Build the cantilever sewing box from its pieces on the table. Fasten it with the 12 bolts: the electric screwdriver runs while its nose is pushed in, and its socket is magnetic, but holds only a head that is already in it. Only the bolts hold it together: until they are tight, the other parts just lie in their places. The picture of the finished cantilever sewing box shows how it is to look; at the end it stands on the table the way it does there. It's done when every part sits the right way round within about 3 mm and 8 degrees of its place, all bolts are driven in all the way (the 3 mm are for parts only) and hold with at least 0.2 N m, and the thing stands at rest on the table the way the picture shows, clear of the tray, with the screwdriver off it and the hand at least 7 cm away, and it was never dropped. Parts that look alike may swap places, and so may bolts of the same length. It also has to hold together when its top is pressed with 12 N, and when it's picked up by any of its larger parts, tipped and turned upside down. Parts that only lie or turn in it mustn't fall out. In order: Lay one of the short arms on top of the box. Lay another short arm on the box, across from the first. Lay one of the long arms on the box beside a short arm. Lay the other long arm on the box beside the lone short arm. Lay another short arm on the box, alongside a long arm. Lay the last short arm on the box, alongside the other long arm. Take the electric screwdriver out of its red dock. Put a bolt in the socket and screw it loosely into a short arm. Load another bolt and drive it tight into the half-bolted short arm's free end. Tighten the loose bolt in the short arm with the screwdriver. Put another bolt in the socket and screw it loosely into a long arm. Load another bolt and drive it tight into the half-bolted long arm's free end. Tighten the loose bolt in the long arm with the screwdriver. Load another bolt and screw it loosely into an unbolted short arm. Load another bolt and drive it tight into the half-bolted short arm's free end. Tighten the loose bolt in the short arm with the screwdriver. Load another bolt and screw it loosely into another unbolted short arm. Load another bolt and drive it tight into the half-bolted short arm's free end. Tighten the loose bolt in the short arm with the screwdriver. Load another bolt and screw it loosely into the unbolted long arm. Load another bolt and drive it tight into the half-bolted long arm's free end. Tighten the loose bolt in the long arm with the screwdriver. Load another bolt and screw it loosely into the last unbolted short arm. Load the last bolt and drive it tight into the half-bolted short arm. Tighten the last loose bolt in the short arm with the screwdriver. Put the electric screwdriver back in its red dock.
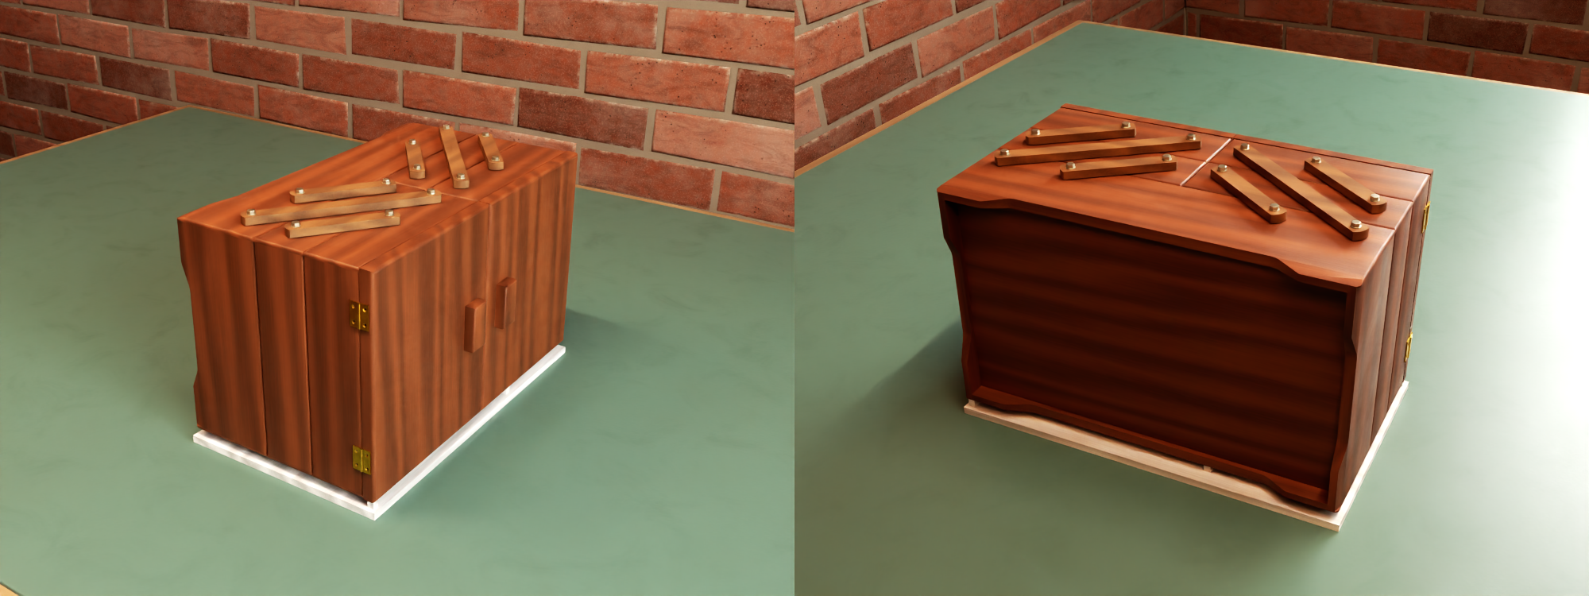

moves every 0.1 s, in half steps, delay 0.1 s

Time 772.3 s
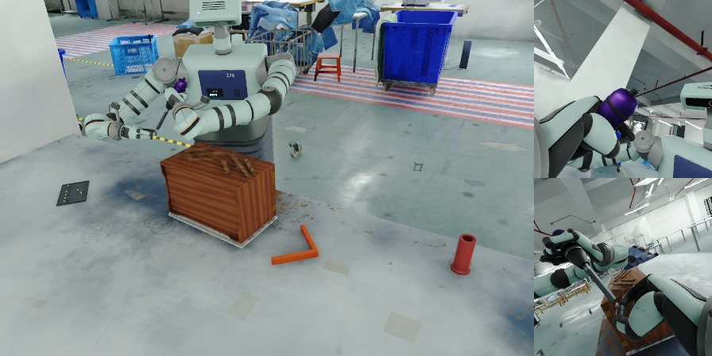C530 R402634562587528541545490411000t516534589i516545590m505538552e338650632 L423599575510503599583554490000t510465597i517472598m505463569e495611572

L498498504
R502496502 L500500504
L502500504
L502500504
hold
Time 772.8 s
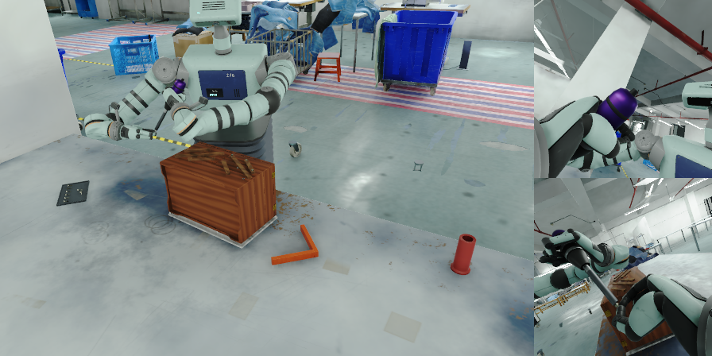C530 R402634562587528541545490411000t515534589i516545590m505538552e338650632 L422600575509504599583554490000t510465597i517472598m505463569e494612572

L500496506
L498494508
L497494510
L497494510
L499494510
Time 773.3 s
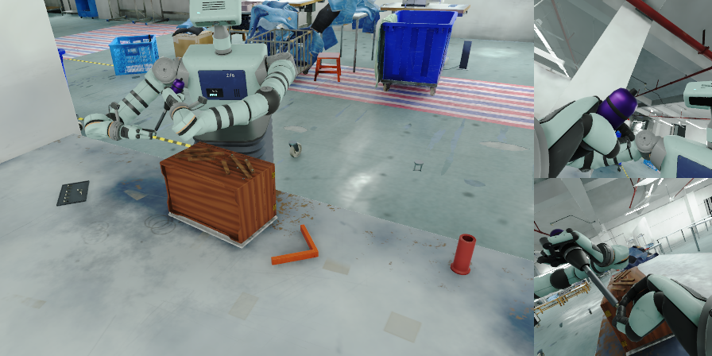C530 R402634562587528541545490411000t515534589i516545590m505538552e338650633 L421600576509504600584554490000t510465597i517472598m505463569e494611572

L500494508
Rt502507497i502493495
Rt502504499i501496497m500500501
Rt501501500i500499498m500499503
Rm500499504
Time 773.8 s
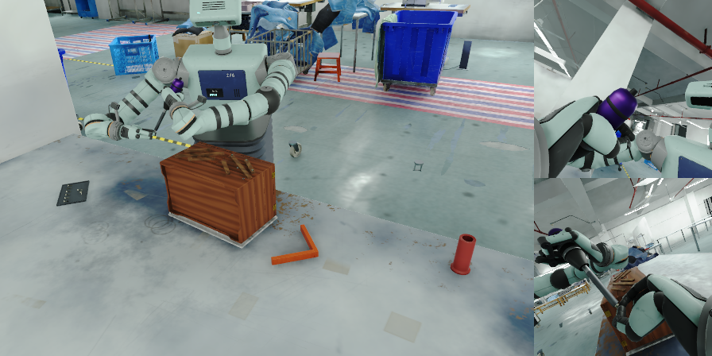C530 R402634562587528541545490411000t515534589i516545590m506537553e338650633 L420599576509504600584553491000t510465597i517472598m505463569e494611572

Rt501501500m500499504
Rm500500503
Ri501497499
Rt501503499
Ri501496498
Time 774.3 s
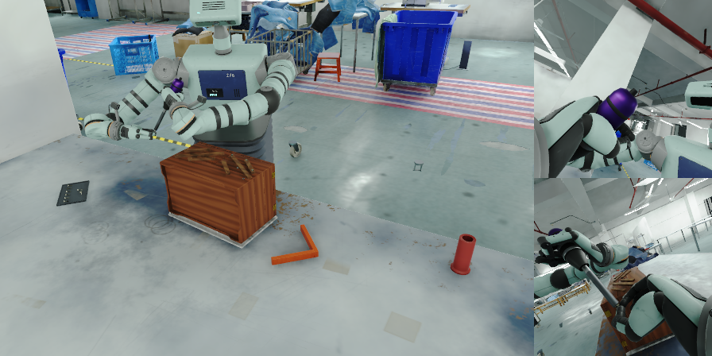C530 R402634562587528541545490411000t515533589i516545590m506537557e338650632 L420599576509504600584553490000t510465597i517472598m505463569e494611572

Rt501505498i500495497m500500499
hold
Rt501506498i501494497
Ri501494496m500500499
Rt502507497
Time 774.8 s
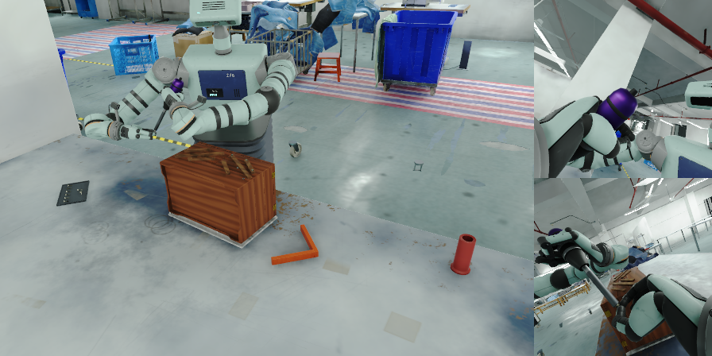C530 R402634562587528541545490411000t515533589i516545591m506537556e338650633 L420599576509504600584553490000t510465597i517472598m505463569e494611572

Ri502493495m500500498
Rt502508497i502492495
Rt502509496i502492494 Li504519485
Ri500491494m500501499
Rt502510495m500501499
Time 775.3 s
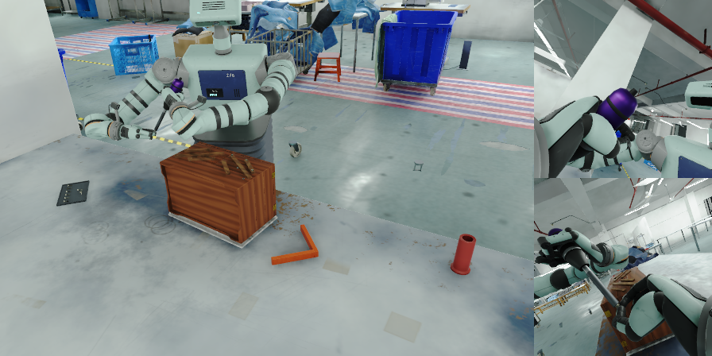C530 R402634562587528541545490411000t515534589i516545591m506537554e338650633 L420599576509504600584553491000t510465597i517472598m505463569e494611572

Rm500501499
Rm500500499 L499496510496500500500
Ri501490493 L487494523487494491500
Rt503510495 L478494531481488483500
L476496533477486481500
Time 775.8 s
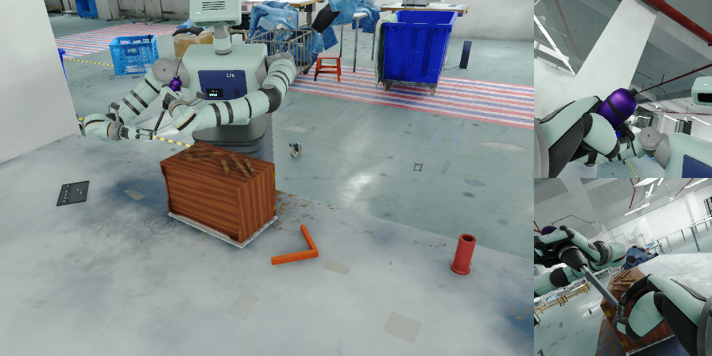C530 R402634562587528541545490411000t514534589i517544591m506538553e338650633 L417599580504511599589545491000t510465597i517472598m505463569e497608572

L480498529481488485500
L491498517490494495500
hold
hold
hold
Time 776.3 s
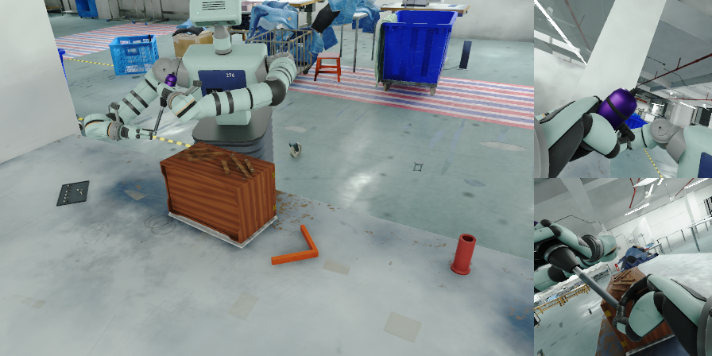C530 R402634562587528541545490411000t515534589i517545591m506538553e338650632 L414600583499520598592538493000t510465597i517472598m505463569e499603571

L500494504502494504500
L494490502513474509500
L490488501521456515500
L490488499523448517500i504519484
L490486495523446517500
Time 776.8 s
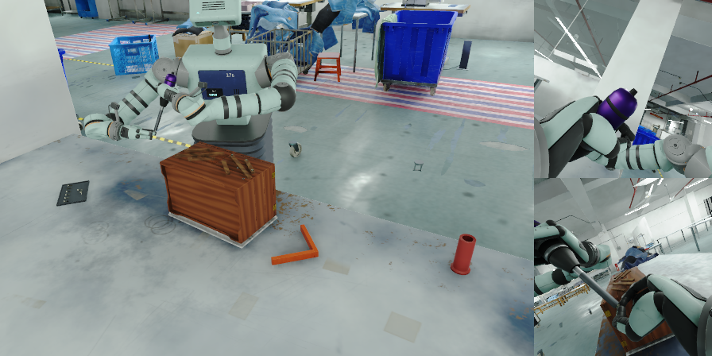C530 R402634562587528541545490411000t515534589i517545591m506538553e338650632 L410598582470506595586544525000t510465597i517472598m505463569e511611571

L490486493523446517500
L490488495521454515500
L496492498511474509500i504519485
hold
hold
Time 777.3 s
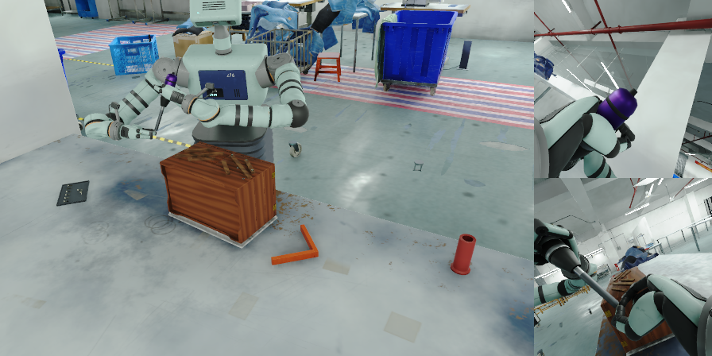C530 R402634562587528541545490411000t516534590i517544591m506538553e338650632 L407596580441490580569545556000t511465597i517472598m505463569e518624573

hold
hold
hold
L500494502500494504500
L496492498511474509500
L494490492519456513500
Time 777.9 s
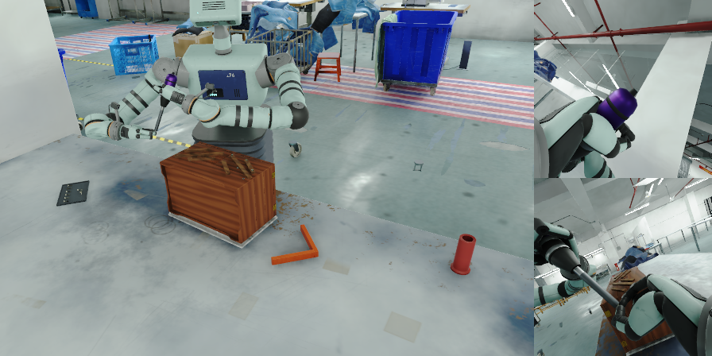C530 R402634562587528541545490411000t516534590i517544591m506538553e338650632 L406596579435485574563544564000t511465597i517472598m505463569e518630575

L493488490521450515500
L495488488521446517500
L495490486523444517500
L497490486521450517500
L502492492513470511500
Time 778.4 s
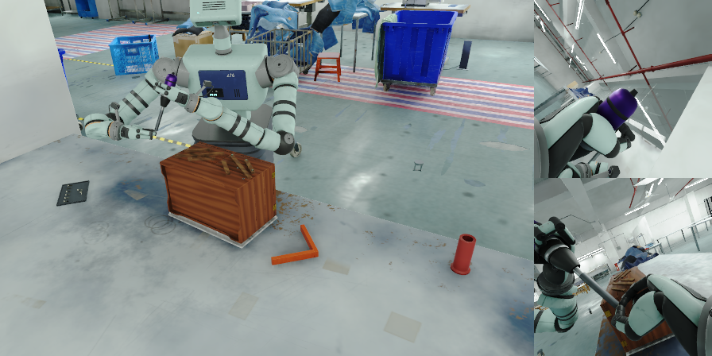C530 R402634562587528541545490411000t516534590i517544591m506538553e338650632 L404593573412464531519534592000t511465597i517472598m505463569e501664598

hold
hold
hold
hold
hold
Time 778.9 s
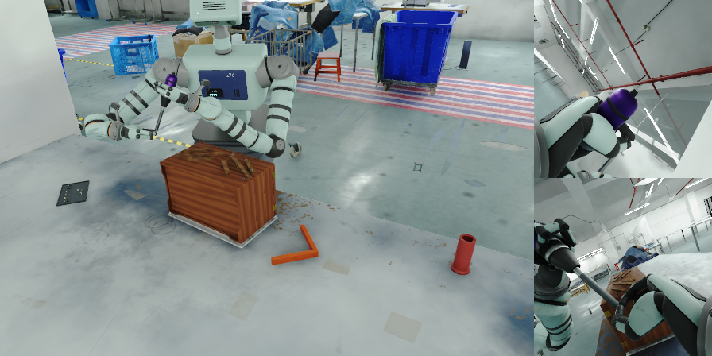C530 R402634562587528541545490411000t516534590i517544591m506538553e338650632 L404593573412461526514532594000t511465597i517472598m505463569e498666602

hold
L502496502
Rt501508496i501493495
Rt500503499i500497499
Rt500499500i500501500
Rt500498500 L500496502
Rt500497500i500502500
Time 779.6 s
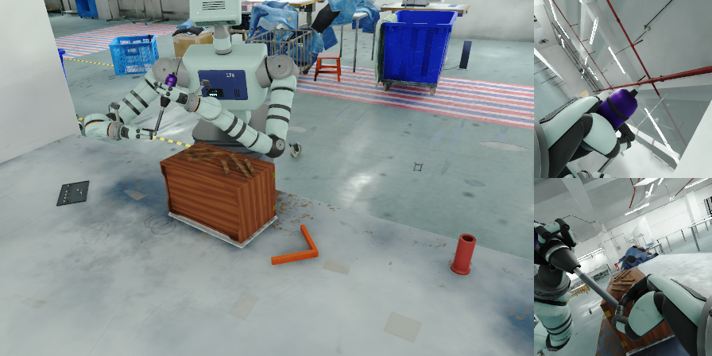C530 R402634562587528541545490411000t516534590i516545591m506538553e338650632 L404593573412461526514532594000t511465597i517473598m505463569e498666602

Rt501497500i500503500 L502496502
Rt501495500i500505500
Rt501497500i500505500
Rt500498500i500504500
Rm500500501
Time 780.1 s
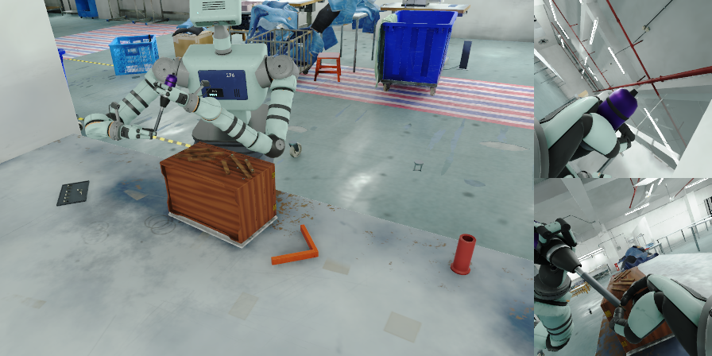C530 R402634562587528541545490411003t517529590i516550591m506538553e338650632 L404593573412461527514532594000t511465597i517473598m505463569e498666602

Rt499499500i499501500m500499505 L502496504500500498500
Ri499500501m500499506
Rt499499501m500499506
Rt499499501m500500505
hold
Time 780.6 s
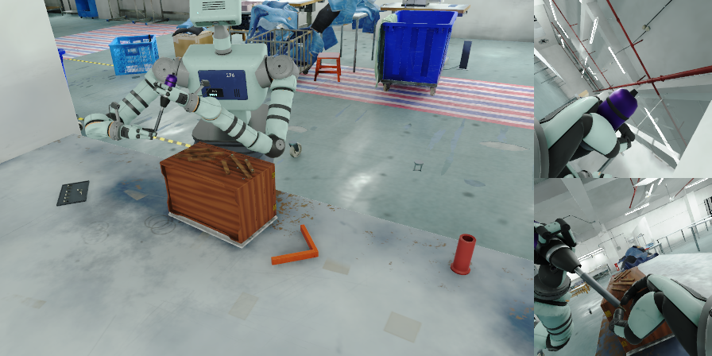C530 R402634562587528541545490411004t516528590i515552592m506536559e338650632 L404593573412462527514532594000t511465597i517473598m505463569e498666602

hold
hold
Li504518486
hold
hold
Li504519485
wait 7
R498496500 L504492504
R492494496 L506486504500498498500e505492490
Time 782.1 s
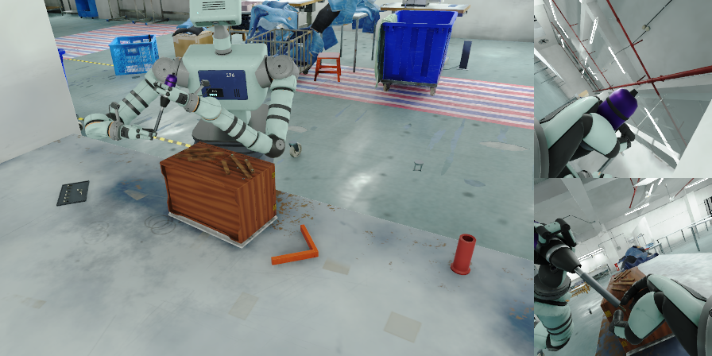C530 R402634562587528541545490411005t515527591i515552592m506537562e338650632 L404593573412462527514532594000t511464597i517472598m505463569e498666602

R489488487504504504500 L512478499500496498500
R491484476508510508500e497482482 L520468495502494498500
R506484466513516511500 L533464480506490496500
R526484457517522513500 L544464466508484496500
R544484456519524515500 L553468449508480496500
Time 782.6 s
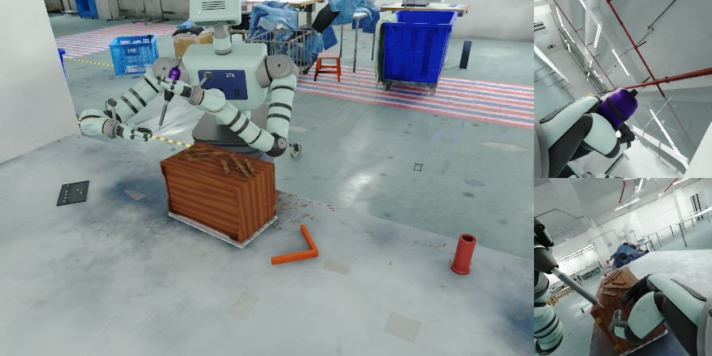C530 R402631554589531534536502407005t515527591i515552592m506537562e337644627 L411586568409463517507527596000t511464597i517473598m505463569e500663598

R554486461521526517500 L557474441510480493500e529480474
R558488465521526517500 L555480437510480493500
R560490467519526517500 L552482433510478493500
R560490465519528517500 L550486431510478493500e525480479
R562488465521528517500 L550490433510478493500
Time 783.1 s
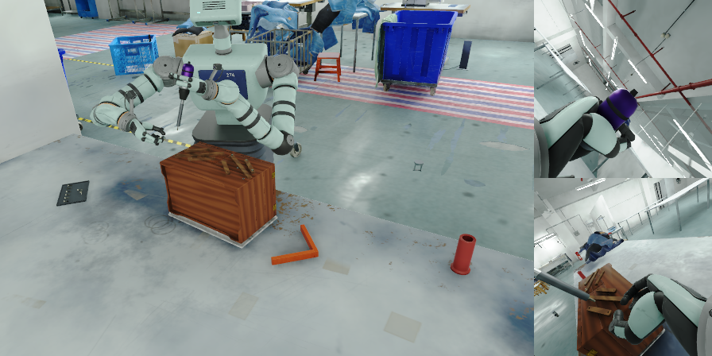C530 R417629542590539520511525404005t515527591i515552592m506537562e339632616 L425582548405468496490519598000t511464597i517473598m505463569e508658592

R562490465521526517500 L552494433510478493500
R562490465521526517500 L550494433510480493500
R562490465521526517500 L550496433510480493500
R560490467519526519500e561456441 L550498433510478493500e521480485
R560490471519526519500 L552500433510478493500
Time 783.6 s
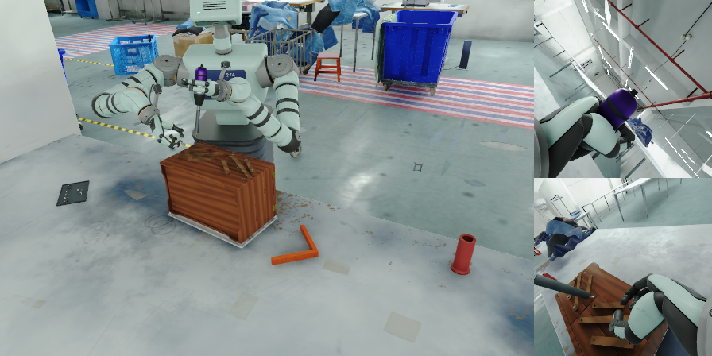C530 R433628531586550508483544412005t515527591i515552592m506537562e350618600 L439582528406475475472511595000t511465597i517473598m505463569e514653588

R561490473519524515500 L552500433510480493500
R547490479513518511500 L550504431510480493500
R531492488509512510500 L546504431510480493500
R516494497 L544506433510480493500e511478485
R504496502500502502500 L544510433510480493500
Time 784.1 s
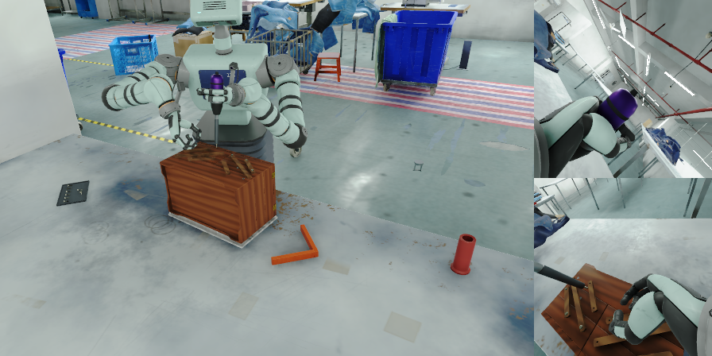C530 R444627525582558503467551421005t515527591i515552592m506537562e363610592 L453584508411483457455504589000t511465597i517473598m505463569e518648584

L544514433510480491500
L544516433510480491500
L543522438508480494500i504518486
L539528446508482496500e502488494
L528530462508486496500
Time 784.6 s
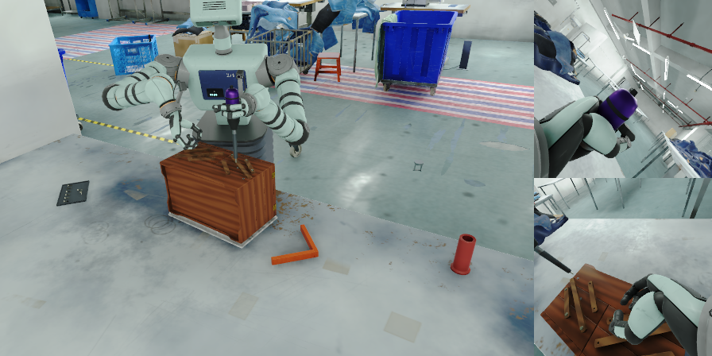C530 R444627525581558502466551421005t515527591i515552592m506537562e363610592 L466591489420491441441500581000t511464597i517473598m505463569e519644582

L517528477506490496500i504519485
L505520490
L500510500
L498502504
hold
